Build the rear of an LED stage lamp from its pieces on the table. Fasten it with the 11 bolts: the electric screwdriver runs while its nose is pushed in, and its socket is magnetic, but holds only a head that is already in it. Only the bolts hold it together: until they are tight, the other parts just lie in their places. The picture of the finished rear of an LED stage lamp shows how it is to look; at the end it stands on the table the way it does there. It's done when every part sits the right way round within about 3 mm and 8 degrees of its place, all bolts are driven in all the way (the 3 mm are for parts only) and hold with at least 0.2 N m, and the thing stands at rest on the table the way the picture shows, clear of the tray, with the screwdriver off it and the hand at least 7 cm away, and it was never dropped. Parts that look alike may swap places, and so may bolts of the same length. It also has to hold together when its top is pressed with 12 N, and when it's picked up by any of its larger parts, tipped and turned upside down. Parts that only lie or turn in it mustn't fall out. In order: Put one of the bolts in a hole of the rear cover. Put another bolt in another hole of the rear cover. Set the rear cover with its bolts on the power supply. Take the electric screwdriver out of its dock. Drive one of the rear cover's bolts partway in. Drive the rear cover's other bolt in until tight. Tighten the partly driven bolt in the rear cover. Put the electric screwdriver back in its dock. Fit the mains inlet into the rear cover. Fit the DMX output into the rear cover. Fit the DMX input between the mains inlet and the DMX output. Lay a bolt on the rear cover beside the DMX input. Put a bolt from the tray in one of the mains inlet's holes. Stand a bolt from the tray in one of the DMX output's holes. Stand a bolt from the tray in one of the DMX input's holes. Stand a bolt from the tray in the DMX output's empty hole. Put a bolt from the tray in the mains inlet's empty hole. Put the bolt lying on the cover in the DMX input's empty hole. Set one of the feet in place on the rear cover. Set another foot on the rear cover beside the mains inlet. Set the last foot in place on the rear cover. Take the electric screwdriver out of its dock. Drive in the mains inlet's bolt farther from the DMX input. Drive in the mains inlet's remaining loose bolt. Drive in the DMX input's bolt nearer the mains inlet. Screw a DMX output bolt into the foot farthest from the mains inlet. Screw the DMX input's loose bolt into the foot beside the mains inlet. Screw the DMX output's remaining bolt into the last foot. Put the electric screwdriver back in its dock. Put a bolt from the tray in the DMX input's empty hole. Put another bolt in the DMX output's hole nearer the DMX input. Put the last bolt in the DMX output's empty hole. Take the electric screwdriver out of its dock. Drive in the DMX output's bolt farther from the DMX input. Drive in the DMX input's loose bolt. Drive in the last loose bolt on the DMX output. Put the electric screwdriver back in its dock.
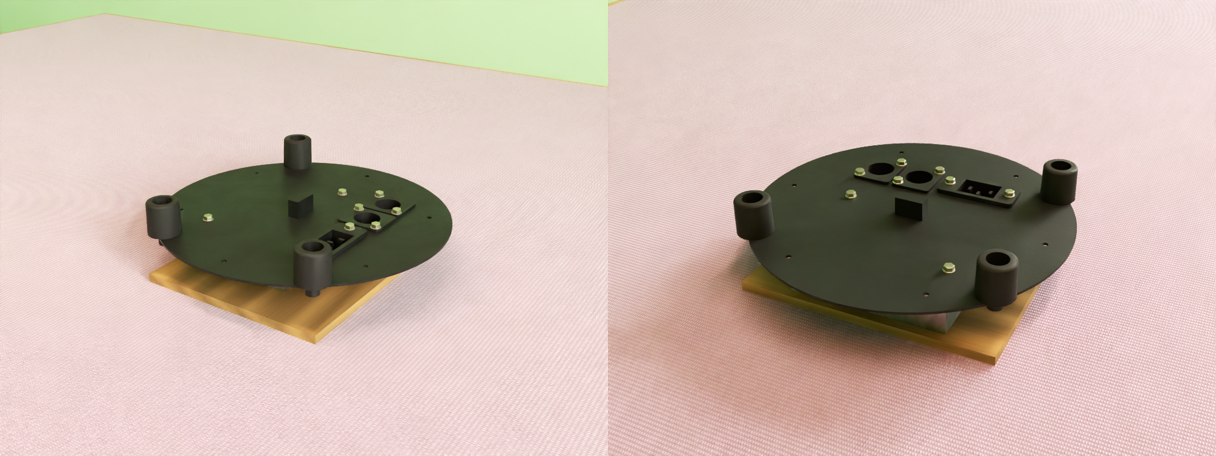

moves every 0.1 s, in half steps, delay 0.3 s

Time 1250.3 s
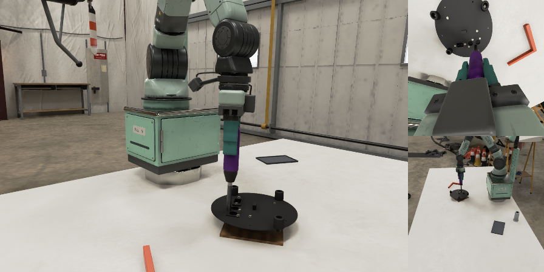C511 R518535405499600500479499402033e491408441

hold
hold
R500508500
hold
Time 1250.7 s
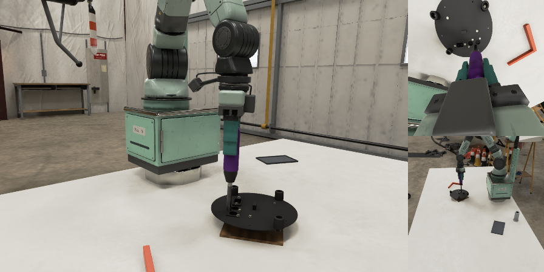C511 R518536405499600499479499402033e491408441

hold
hold
hold
hold
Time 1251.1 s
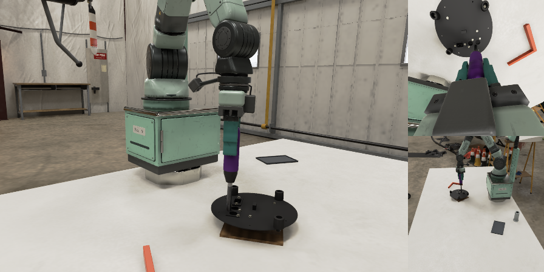C511 R518536405499600500479500402033e491409441

hold
R500508502
hold
hold
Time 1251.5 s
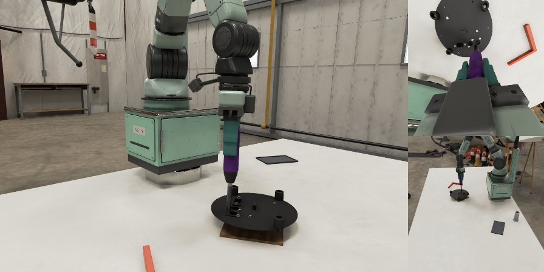C511 R518536405499600500479500402033e491409441

hold
hold
hold
R500508500
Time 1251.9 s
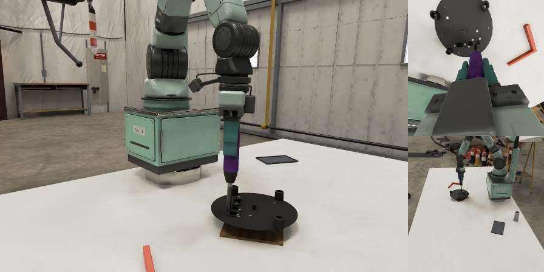C511 R518536405499600500480499402033e491409441

hold
hold
hold
hold
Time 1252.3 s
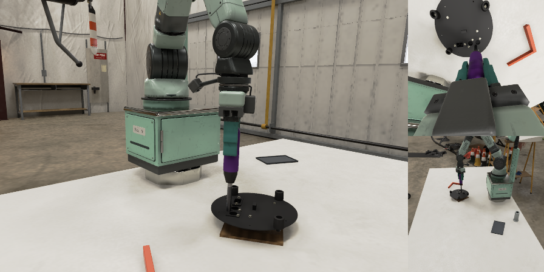C511 R518536405499600500479500402033e491409440

hold
hold
hold
hold
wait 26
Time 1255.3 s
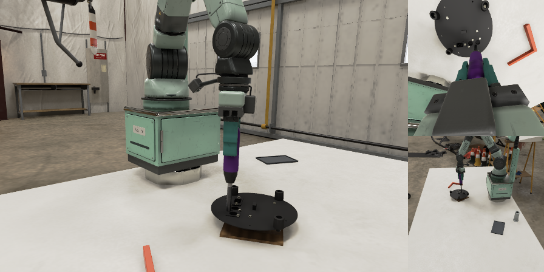C511 R518536405499600500479500402033e491409440

hold
R500502502
R500496502
R502488502
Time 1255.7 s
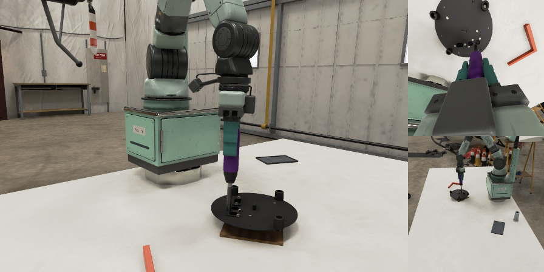C511 R518536405499600500479500402033e491409440

R508480506
R527468515500498500500
R543466522
R562470533500496500500
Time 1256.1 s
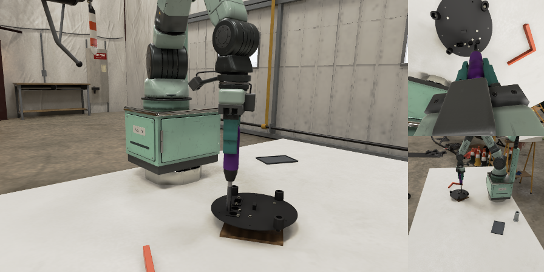C511 R518534405499600499479499402033e491407443

R574476545500494500500
R582478554500494500500
R574480553
R545488532500498498500
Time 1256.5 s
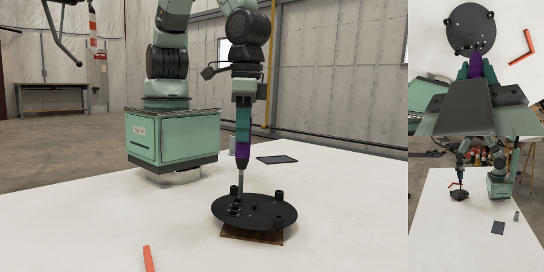C511 R529528411499600499481499402033e495405449

R517494511
hold
hold
hold
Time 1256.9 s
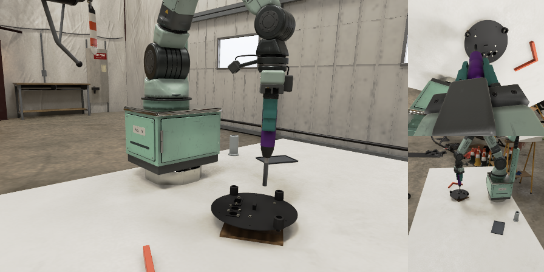C511 R541525420500600499484499401033e499404453

hold
R500500500
Re491502488
Re481504479
Re477506475
Re477506475
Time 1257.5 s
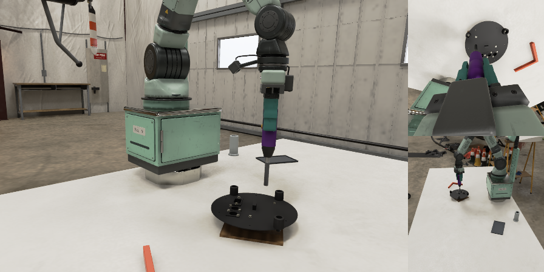C511 R541525420500600499484499401033e498404452

Re477508475
hold
hold
hold
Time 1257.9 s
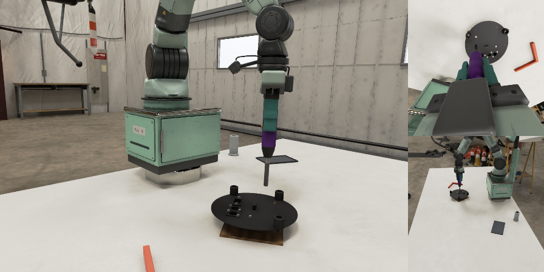C511 R541525420500600499484499401033e493406446

hold
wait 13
R508496510
R538490538500498500500
R563484567500494500500e531498519
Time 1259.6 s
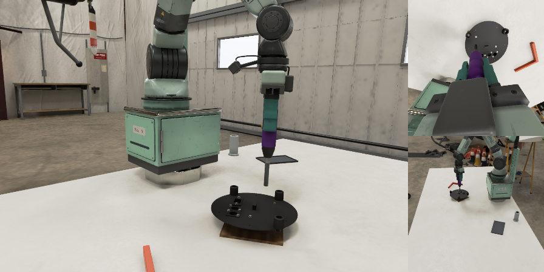C511 R541525420500600499484499401033e493406446

R572482581500494500500
R568484583500496500500
R562486583500496500500
R558486588500494500500
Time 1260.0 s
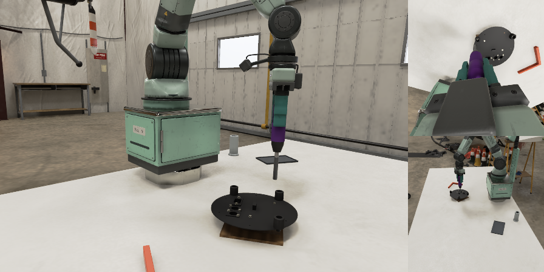C511 R552523432500600499487499401033e498405450

R552484592502494500500
R544486594502494500500
R540488598500494500500
R536488601
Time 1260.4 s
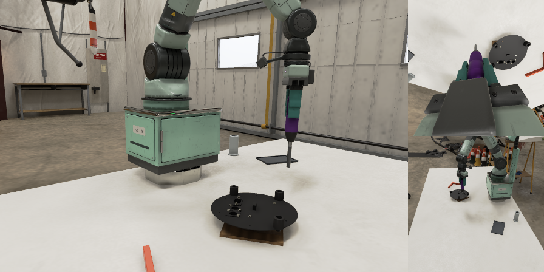C511 R565520451499600499490499400033e506405456

R528488601500496498500
R523490603502494498500
R517492603502494500500
R510492602500494500500
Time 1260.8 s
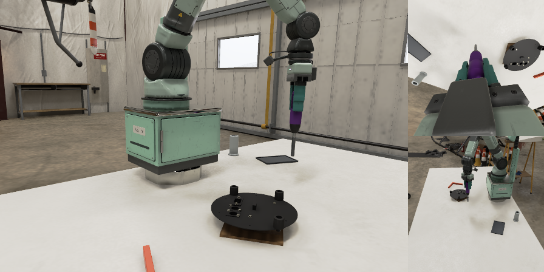C511 R573517475500600499494499400033e512405464

R505492606500494500500e519502533
R499492604500496500500
R493492606500496500500
R486494603500494500500
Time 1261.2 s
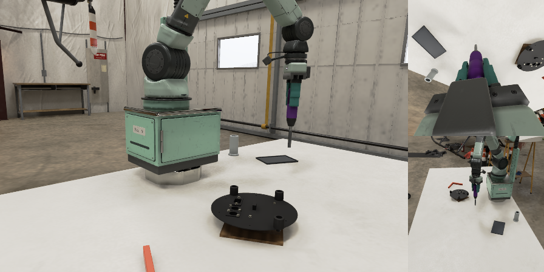C511 R575516495500600499498499400033e516405472

R479494605502494500500
R474494599502494500500
R468494601500494500500
R462498598500494500500
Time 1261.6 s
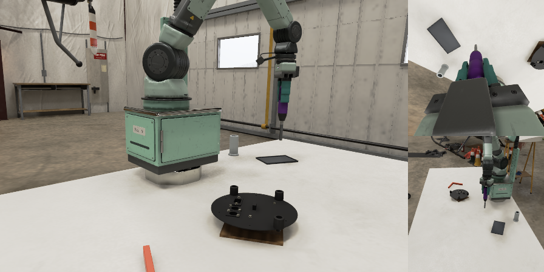C511 R572515517500600499502499400033e519405481

R458498594
R452496588502496500500
R444496589500494500500
R442498585500494500500
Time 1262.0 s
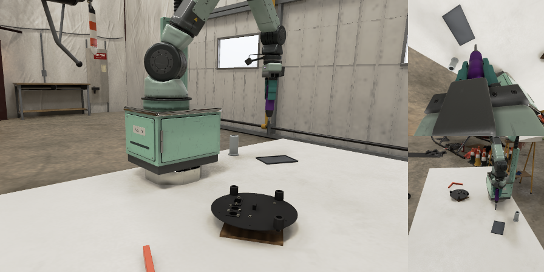C511 R565515539500600499506499400033e520406491

R436500585500494500500
R433504577502496500500e498506540
R433512569502496500500
R441522559500496500500
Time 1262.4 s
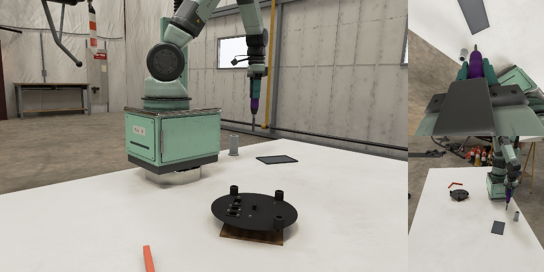C511 R552515557500600499510499400033e519406502

R456536542500496500500
R471552527
R485568513
R494576504
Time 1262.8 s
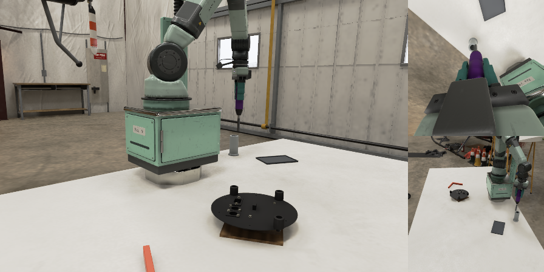C511 R539520570501600499513499401033e520408511

R500570500
R500554500
R500538498
R500524498
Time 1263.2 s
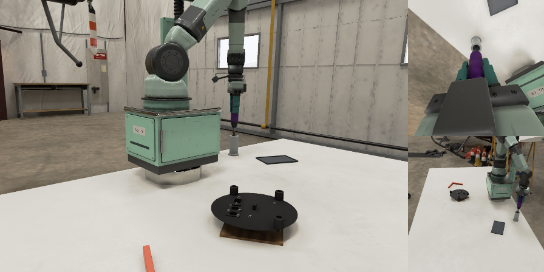C511 R537535572501600500513500401033e525415519

hold
R500500500
R500498500
hold
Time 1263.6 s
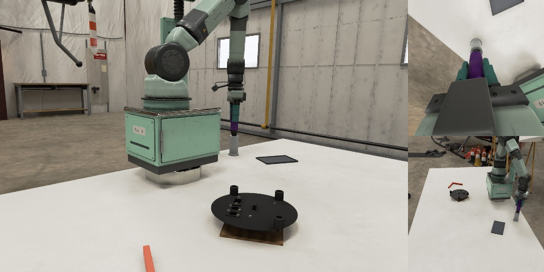C511 R537541572501600500513500401033e527418522

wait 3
R500500500
R500504500
R500506500
R500506502
R500498500
hold
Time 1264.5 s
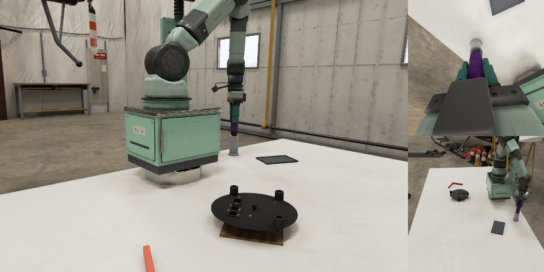C511 R537542572501600499513499401033e528419523

hold
hold
hold
hold
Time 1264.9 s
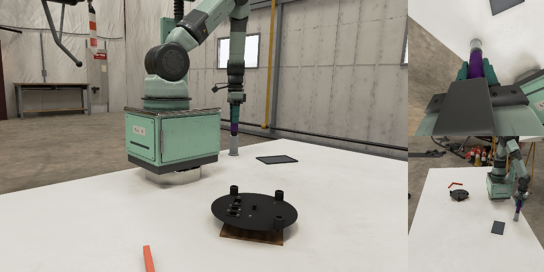C511 R537542572501600500513500401033e528418523

hold
hold
R500500502500500500530
hold
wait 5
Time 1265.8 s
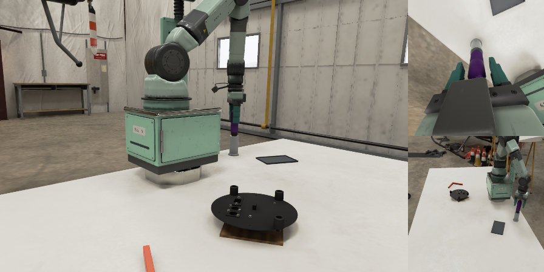C511 R537542572501600500513500401063e527419523

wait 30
R500494500
R500484500
R500468500
R500452500
R500438500
R500430500
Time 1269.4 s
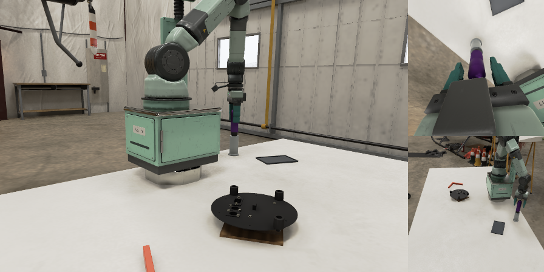C511 R537540572501600500513499401063e526417521

R500432500
R500436500
R500450500
R498468500
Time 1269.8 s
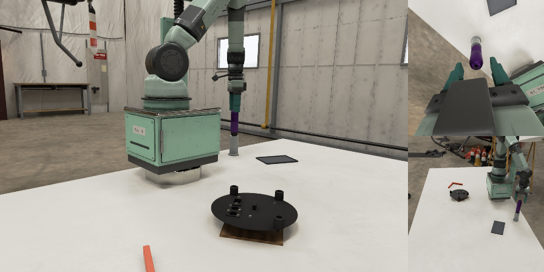C511 R537526572501600500513500401063e521410514

R500484500
R500494500
hold
hold
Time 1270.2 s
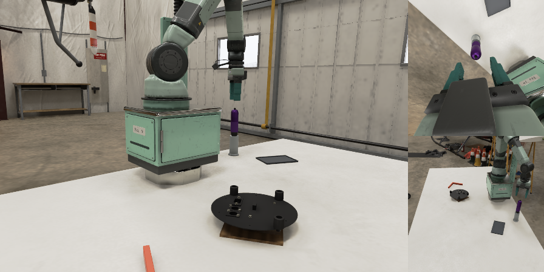C511 R537517572501600500513500401063e517407511

hold
hold
hold
hold
